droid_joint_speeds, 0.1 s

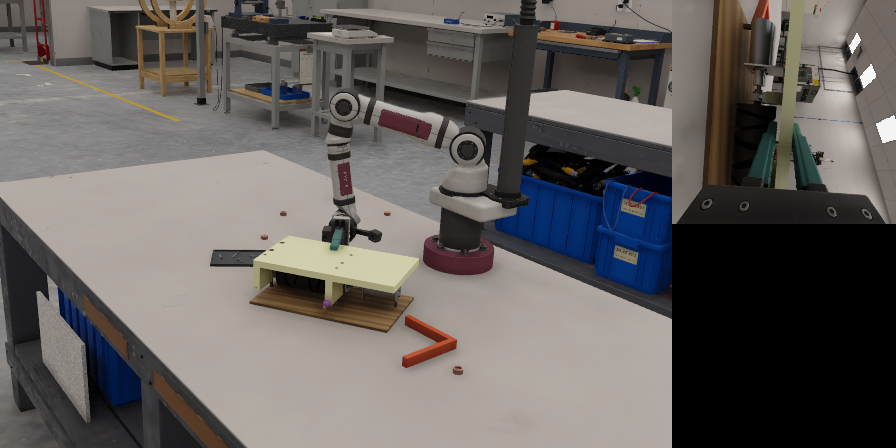R joints 46 69 119 52 108 -133, 361 -20 86, 67 74 0, 0 0 100, 20. Camera 1306 1280 699, -56 -77 -32, -81 58 4

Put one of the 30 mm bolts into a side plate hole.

[0.08, 0.00, 0.01, -0.07, -0.02, 0.00, 0.75]
